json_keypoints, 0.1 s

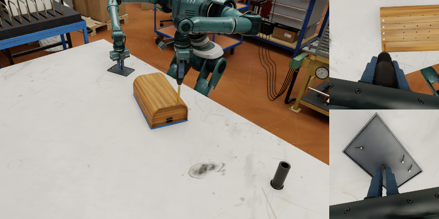R 420 -213 785, 0 1 -100, -99 16 0, 9. L 496 366 1027, 0 0 -100, -60 -80 0, 31. Base. Camera 1225 1058 1586, -54 -59 -60, -74 67 1
{"right": {"points": [420.2, -214.1, 904.8, 434.4, -215.3, 784.7, 406.1, -210.6, 784.8]}, "left": {"points": [496.0, 366.0, 1147.4, 481.3, 345.5, 1027.3, 511.7, 386.3, 1027.4]}, "base": [0.0, 0.0, 0.000]}

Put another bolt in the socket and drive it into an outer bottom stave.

{"right": {"points": [419.0, -213.7, 900.6, 433.4, -215.0, 780.6, 404.4, -210.2, 780.6]}, "left": {"points": [496.7, 366.5, 1142.8, 490.0, 358.6, 1022.8, 501.9, 374.6, 1022.7]}, "base": [0.0, 0.2, 0.000]}
